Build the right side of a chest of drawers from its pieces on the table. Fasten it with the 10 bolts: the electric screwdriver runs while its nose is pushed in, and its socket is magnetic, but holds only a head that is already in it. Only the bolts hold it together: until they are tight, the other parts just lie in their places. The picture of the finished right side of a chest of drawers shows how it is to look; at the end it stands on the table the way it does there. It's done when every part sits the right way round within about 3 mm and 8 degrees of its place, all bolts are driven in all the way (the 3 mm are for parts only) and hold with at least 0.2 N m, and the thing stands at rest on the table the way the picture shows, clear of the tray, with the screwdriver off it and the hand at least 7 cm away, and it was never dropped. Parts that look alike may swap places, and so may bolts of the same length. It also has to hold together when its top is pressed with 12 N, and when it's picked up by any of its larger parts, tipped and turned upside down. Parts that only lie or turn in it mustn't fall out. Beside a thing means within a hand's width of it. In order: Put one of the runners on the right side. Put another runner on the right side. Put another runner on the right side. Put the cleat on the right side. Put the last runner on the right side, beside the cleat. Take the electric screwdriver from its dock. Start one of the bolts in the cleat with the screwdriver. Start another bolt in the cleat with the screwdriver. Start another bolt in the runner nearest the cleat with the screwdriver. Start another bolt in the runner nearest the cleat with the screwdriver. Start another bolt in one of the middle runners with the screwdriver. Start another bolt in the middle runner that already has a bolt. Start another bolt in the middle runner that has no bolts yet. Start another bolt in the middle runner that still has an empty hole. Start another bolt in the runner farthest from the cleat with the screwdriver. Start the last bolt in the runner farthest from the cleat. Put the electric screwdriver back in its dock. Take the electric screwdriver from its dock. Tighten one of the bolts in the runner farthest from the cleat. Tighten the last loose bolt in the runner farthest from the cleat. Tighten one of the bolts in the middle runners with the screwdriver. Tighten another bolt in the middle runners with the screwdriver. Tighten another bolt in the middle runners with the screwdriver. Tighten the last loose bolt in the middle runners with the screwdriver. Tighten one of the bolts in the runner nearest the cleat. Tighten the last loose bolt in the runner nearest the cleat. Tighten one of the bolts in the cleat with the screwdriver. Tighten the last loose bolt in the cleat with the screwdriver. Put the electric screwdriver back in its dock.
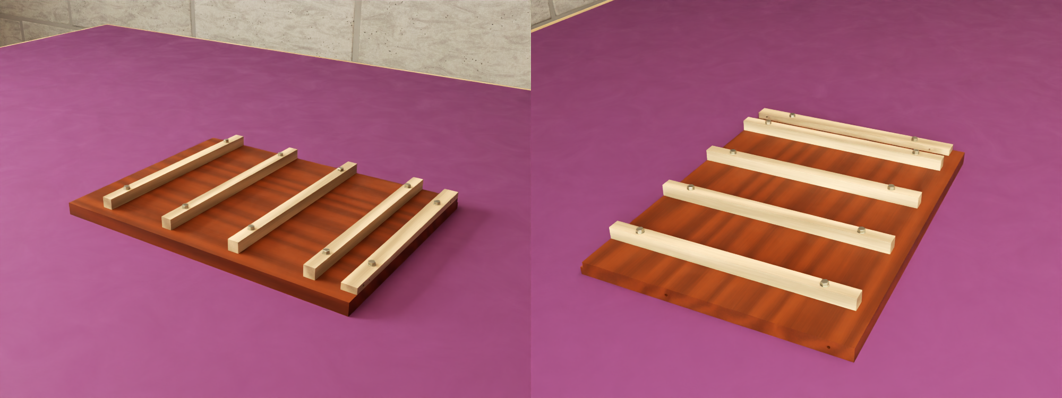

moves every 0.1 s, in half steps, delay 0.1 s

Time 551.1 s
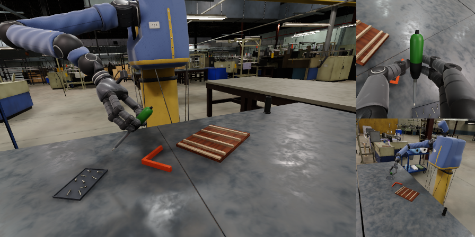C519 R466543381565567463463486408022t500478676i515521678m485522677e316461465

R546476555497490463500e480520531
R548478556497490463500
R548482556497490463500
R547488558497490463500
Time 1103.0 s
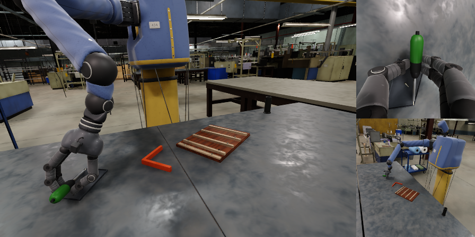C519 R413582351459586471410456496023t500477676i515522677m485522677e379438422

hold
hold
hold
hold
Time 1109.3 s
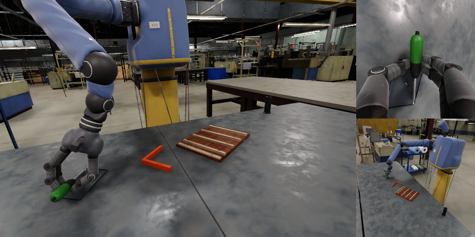C519 R413581352459586471411456495023t500477676i515522677m485523677e378438422

hold
hold
hold
hold
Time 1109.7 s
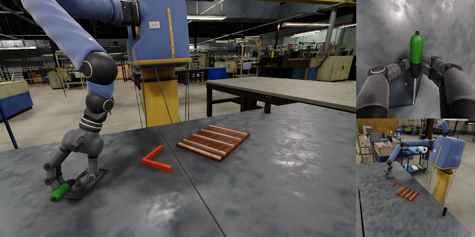C519 R413581352459586471411456495023t500477676i515522677m485523677e378438422

hold
hold
hold
hold
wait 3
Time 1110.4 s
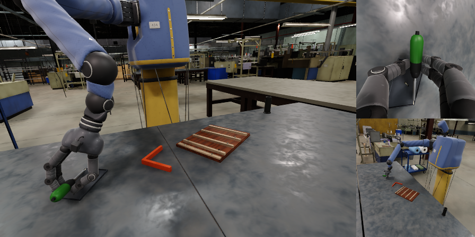C519 R413581352459586471411456495023t500477676i515522677m485523677e378438422

hold
hold
hold
hold
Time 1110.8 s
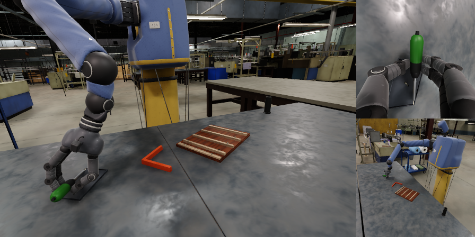C519 R413581352459586471411456495023t500477676i515522677m485523677e378438422

hold
R501494504500498494500
R499494504503496486500
R496492505505496481500
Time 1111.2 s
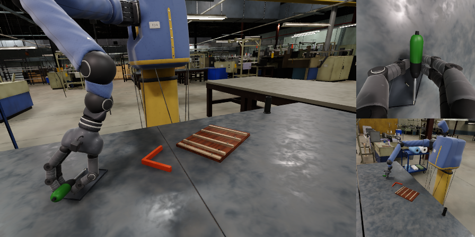C519 R413581352463588471409460494023t500477676i515522677m485523677e374437423

R497494503506494479500
R497494503504494478500
R497492503504494476500
R499492504504494476500
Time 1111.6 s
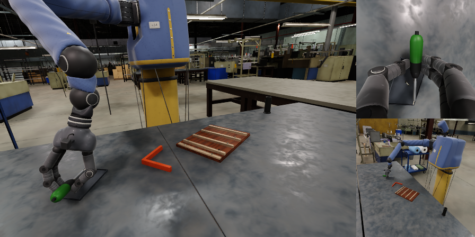C519 R413581352478593472404474489023t500477676i515522677m485523677e362435427

R499492504504494476500
R499494502504494476500
R497494501506494477500
R499494502504496482500
